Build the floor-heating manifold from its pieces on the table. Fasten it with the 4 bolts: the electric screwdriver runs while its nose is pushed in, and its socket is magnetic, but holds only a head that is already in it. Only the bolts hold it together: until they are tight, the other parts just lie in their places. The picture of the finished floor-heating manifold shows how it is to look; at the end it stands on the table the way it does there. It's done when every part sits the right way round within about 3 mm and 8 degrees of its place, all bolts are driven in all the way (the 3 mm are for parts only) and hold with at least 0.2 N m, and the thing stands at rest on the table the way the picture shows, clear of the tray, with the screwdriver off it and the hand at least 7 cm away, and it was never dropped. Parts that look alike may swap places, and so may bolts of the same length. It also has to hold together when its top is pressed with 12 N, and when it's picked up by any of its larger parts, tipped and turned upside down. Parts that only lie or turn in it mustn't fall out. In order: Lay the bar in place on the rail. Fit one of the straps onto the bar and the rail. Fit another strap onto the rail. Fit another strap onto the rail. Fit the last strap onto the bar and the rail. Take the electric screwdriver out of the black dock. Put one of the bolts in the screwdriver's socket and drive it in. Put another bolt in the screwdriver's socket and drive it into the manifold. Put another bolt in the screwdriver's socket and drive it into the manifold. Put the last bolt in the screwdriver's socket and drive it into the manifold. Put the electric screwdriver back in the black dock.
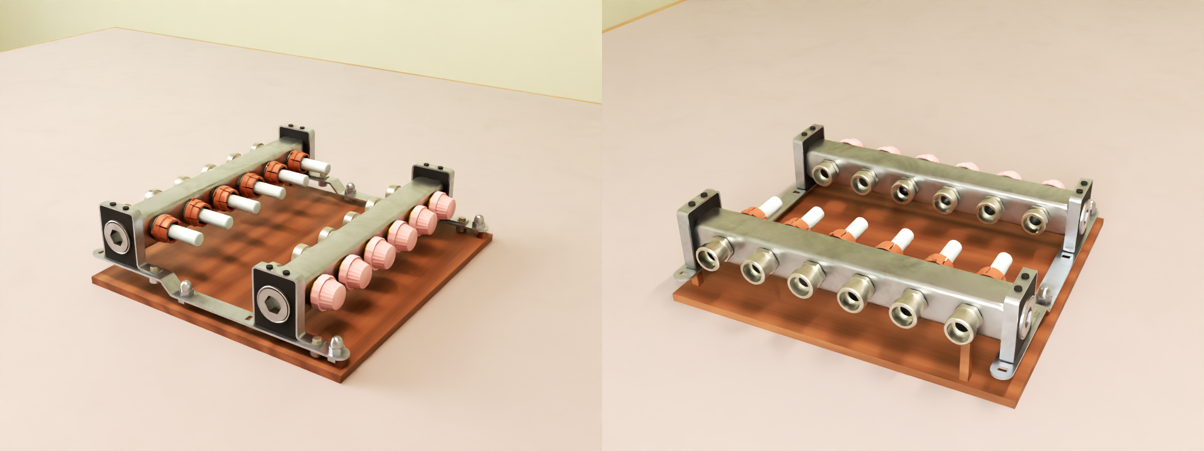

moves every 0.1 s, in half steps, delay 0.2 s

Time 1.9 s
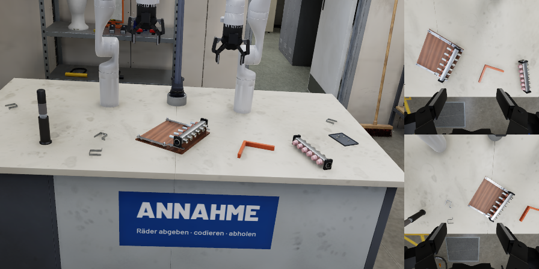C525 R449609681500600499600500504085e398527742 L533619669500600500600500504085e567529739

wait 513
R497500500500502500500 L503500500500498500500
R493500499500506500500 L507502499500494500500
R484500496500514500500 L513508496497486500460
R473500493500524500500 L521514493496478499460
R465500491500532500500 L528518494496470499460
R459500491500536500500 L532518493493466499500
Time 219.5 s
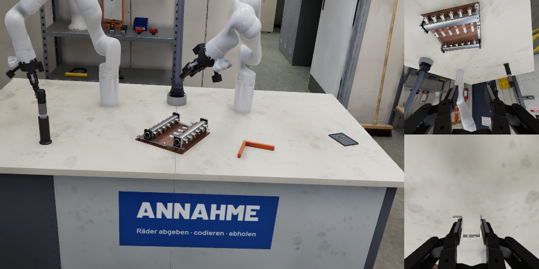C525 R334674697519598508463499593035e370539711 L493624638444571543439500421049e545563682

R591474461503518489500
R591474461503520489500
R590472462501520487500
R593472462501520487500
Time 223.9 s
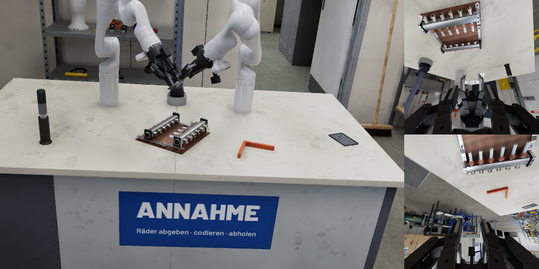C525 R481636647557570457561499579035e406529734 L491626640445572543439500421049e544562683

L482520513
L489512509
L496506504
hold
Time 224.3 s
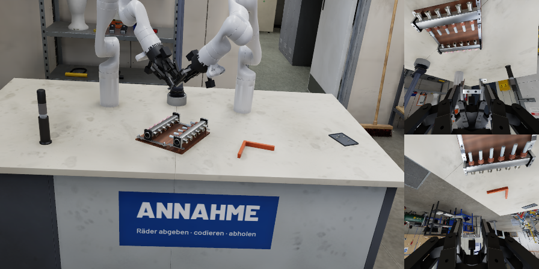C525 R481636647557570457561499579035e406529734 L487632643445572542440500420049e542560686

hold
L500500500500500500460
L500500500500500500460
L500500500500500500460
L500500500500500500460
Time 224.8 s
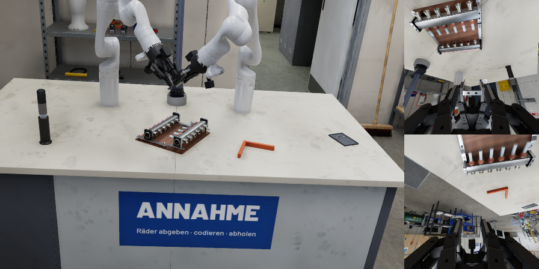C525 R481636647557570457561500579035e406529734 L487632643445572542440500420049e541560686

R500500500500502500500 L499500501500500500490
L499500501500500500490
L500500500500500500490
hold
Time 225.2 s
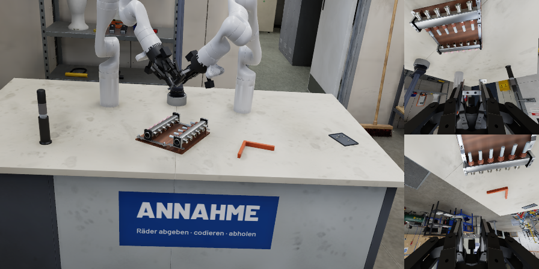C525 R481636647557570457561499579035e406529734 L487632643445572542439500420034e541560686

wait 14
R499500499500500500515
R499500499500500500513
hold
hold
R500500500
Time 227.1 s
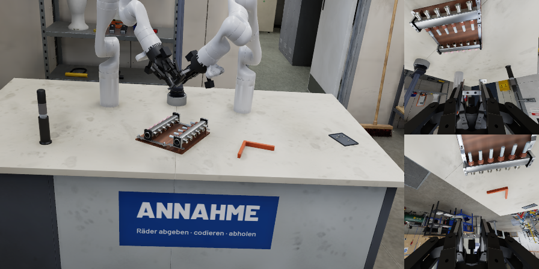C525 R481636647557570457561499579035e406529734 L487632643445572542440500420034e541560686

hold
hold
R500498500
R499496501
R493492504
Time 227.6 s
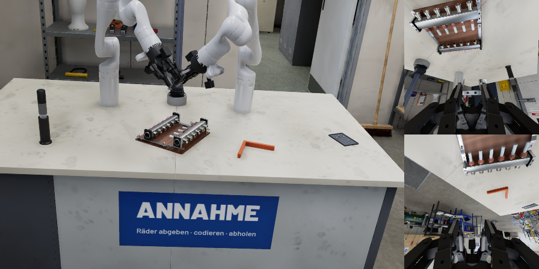C525 R481636647556570457561499579048e406529734 L487632643445572542440500420034e541560686

R487486510
R478474514
R471466519
R463464520501498501500
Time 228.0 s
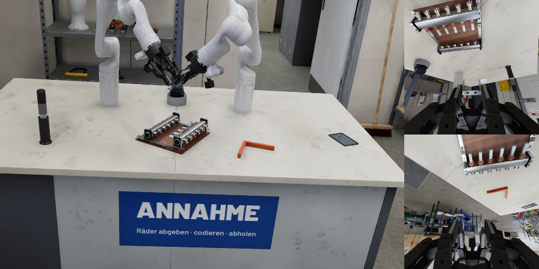C525 R479634648556570457561499579048e404528739 L487632643445572542440500420034e541560686

R456472522504494507500 L499502501499502499500
R441480520507488513500 L496504501499506499500
R427490518512482517500 L490510504497512494500
R415498515513480521500 L486520506494520492500
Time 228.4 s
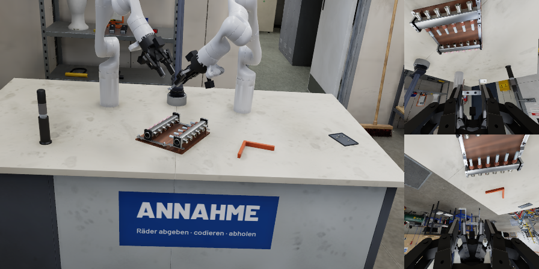C525 R472628653556572458560500580048e399527746 L487632643445572542439499421034e541560686

R411500517513478524500 L480524509490526490500
R410502518514476525500 L477528506487530487500
R410504518514476525500 L477530506487530487500
R411506517512476525500 L477532506486530489500
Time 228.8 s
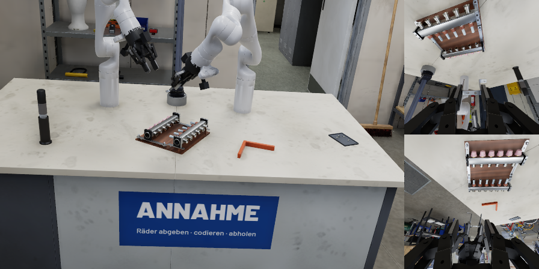C525 R456626657550582472548501588048e398527749 L484636644454577545429499429034e536563684

R413504518510476527500 L477532506486530489500
R413502521510476527500 L476530507484532490500
R414502522509474528500 L477530509486532492500
R411502517507476527500 L477530509484532493500
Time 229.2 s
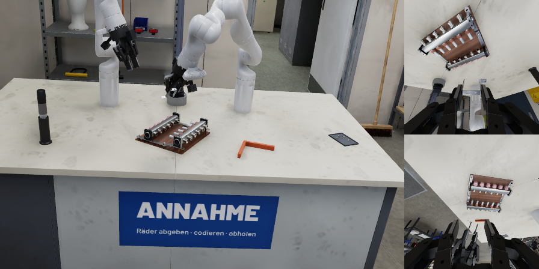C525 R437627661538591486533501595048e398527747 L479642645471584545415499447034e527568683

R410504515506476528500 L476532507484530493500
R408504517506476528500 L475530506483530495500
R414502517503476528500 L477528503483530495500
R420502514502478527500 L477528506482532496500
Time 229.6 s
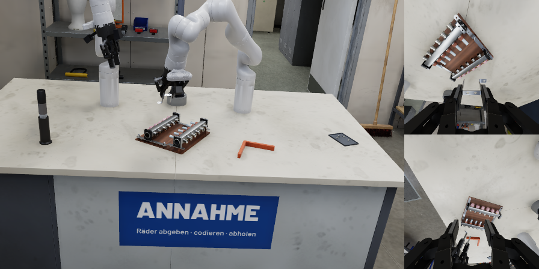C525 R418627666522597496516501599048e398527745 L474649647485590541405499468034e518571686

R434500511502482521500 L475530506480532497500
R452502509502486516500 L475530506482530499500
R470500505502492510500 L475528506482530499500e465488539
L476526507482532499500
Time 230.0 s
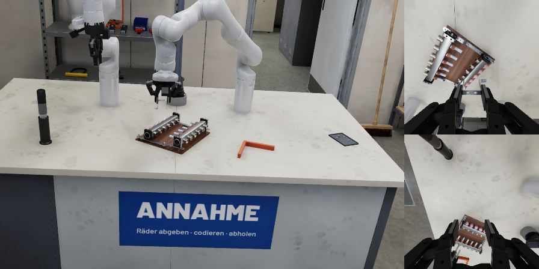C525 R402627669505600499500501600048e398527746 L469655649496595531400499490034e511571691

R497500500500500503500 L475526509482532502500
L476528507483530503500
L475528506483530503500
L473528507482530504500
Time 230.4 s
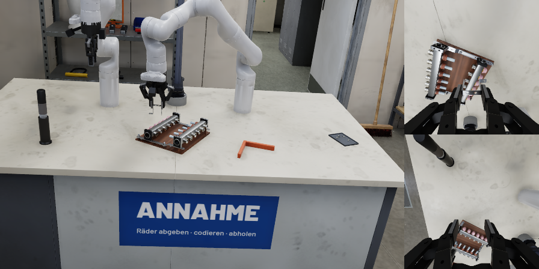C525 R398627670501600500497500600048e398527746 L464661650502598519401500513034e505568699

L475528506483530506500
L477530503483528506500
L480530503486524506500
L487534504492516503500
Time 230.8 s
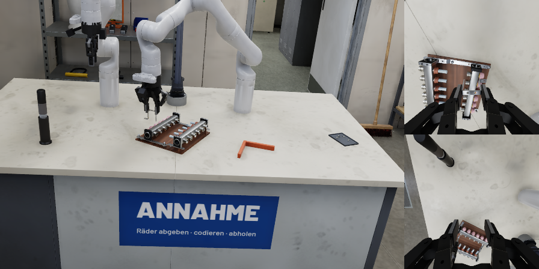C525 R398627670501600500497500600048e398527746 L458668651502600505407500537034e502564706

L494530500496508501500
L499522499499504501500
L500514500
hold
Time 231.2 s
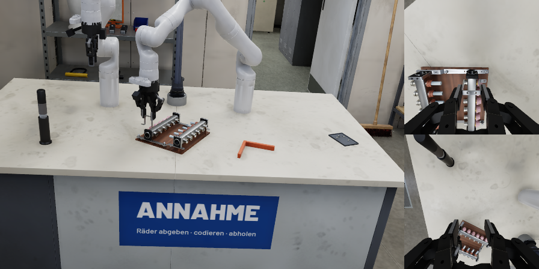C525 R398627670501600500497500600048e398527746 L456674652500600500412500547034e501564708

hold
hold
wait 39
L500502500499500501500
L500506503
